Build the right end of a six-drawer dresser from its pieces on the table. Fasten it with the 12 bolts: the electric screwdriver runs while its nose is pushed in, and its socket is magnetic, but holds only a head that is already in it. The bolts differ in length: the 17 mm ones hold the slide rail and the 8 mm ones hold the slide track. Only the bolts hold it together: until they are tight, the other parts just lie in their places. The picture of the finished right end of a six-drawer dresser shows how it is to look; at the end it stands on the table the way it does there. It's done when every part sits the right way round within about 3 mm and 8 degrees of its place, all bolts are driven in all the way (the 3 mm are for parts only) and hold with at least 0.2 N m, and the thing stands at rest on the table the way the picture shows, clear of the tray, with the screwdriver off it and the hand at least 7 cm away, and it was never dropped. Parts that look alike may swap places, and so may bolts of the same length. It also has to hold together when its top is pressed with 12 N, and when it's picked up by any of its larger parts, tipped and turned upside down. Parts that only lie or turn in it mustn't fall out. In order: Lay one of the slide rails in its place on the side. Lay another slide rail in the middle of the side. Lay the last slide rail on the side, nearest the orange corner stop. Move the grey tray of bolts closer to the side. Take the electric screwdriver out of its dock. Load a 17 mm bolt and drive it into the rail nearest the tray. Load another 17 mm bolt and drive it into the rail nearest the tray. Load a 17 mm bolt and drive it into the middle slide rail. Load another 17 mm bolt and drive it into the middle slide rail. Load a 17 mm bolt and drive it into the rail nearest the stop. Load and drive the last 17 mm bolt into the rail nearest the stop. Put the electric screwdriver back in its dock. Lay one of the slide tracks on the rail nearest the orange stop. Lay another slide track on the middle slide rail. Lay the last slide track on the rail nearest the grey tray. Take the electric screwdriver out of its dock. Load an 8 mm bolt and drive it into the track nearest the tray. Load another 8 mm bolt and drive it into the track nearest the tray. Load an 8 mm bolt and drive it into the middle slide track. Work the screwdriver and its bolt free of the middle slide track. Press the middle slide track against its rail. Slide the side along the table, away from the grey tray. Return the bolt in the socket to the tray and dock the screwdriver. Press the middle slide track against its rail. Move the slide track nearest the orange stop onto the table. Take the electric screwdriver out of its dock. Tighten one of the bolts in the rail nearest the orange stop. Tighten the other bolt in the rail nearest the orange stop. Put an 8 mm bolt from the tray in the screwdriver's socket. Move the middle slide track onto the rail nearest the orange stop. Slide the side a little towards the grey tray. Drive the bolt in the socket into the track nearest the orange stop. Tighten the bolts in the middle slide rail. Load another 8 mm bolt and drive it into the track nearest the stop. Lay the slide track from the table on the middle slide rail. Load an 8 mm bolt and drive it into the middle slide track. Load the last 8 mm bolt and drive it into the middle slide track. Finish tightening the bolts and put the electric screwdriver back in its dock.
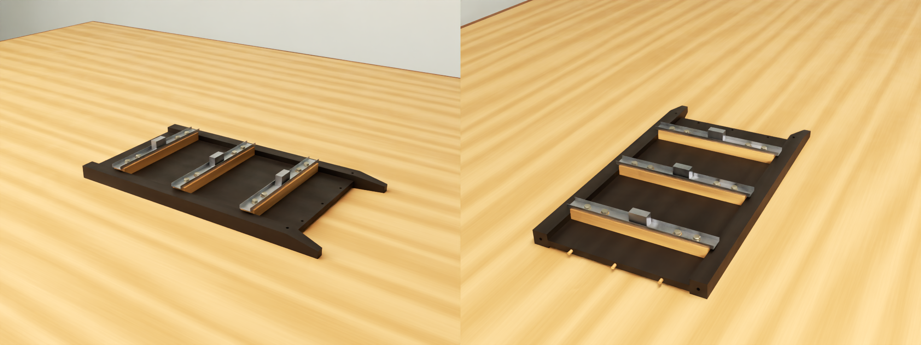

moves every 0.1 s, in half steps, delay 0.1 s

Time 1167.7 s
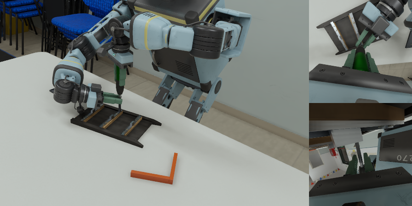C530 R476657525596520520480500598019e426633590 L474638524500600501448499585031e542579487

hold
hold
hold
hold
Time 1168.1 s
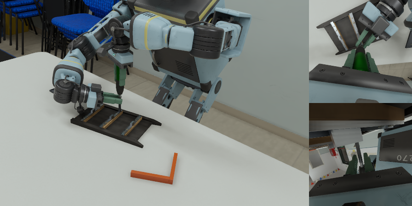C530 R476657525596520520480500598019e426633590 L474638524500600501448499585031e542579487

hold
hold
hold
hold
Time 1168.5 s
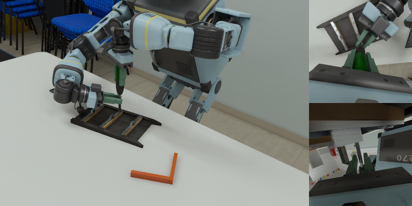C530 R476657525596520520480500598019e426633590 L474638524500600501448499585031e542579487

hold
hold
hold
hold
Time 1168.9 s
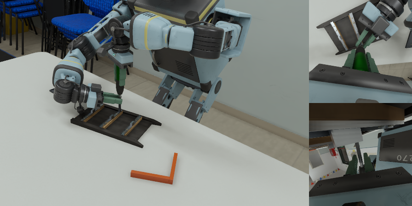C530 R476657525596520520480500598019e426633590 L474638524500600501448499585031e542579487

hold
hold
hold
hold
